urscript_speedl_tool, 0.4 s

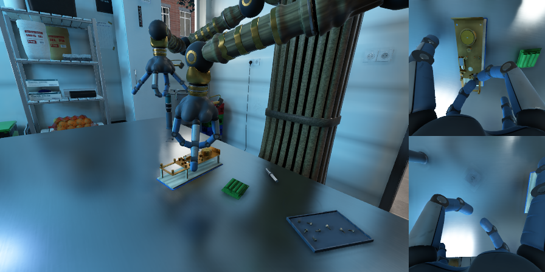R -200 107 916, 0 100 0, -18 0 -98, 30, tips 0 -25 163, 146 0 158, 0 24 163, -146 0 158. L -28 238 593, -5 99 10, 100 5 2, 13, tips 0 16 163, 116 0 177, 0 -17 164, -116 0 177. Base. Camera 345, 0 32 95, 100 -1 0

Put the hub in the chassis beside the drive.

speedl(in_tool([0.000, 0.000, 0.000, 0.00, 0.00, 0.00]), a=5) # right
rq_move(216) # right
set_thumb([0.000, 0.000, 0.000]) # right
set_index([0.000, 0.000, 0.000]) # right
set_middle([0.000, 0.000, 0.000]) # right
set_ring([0.000, 0.000, 0.000]) # right
speedl(in_tool([0.036, -0.058, 0.058, 0.01, 0.02, 0.00]), a=5) # left
rq_move(255) # left
set_thumb([0.000, 0.000, 0.000]) # left
set_index([0.000, 0.000, 0.000]) # left
set_middle([0.000, 0.000, 0.000]) # left
set_ring([0.000, 0.000, 0.000]) # left
set_base([0.000, 0.000, 0.000])
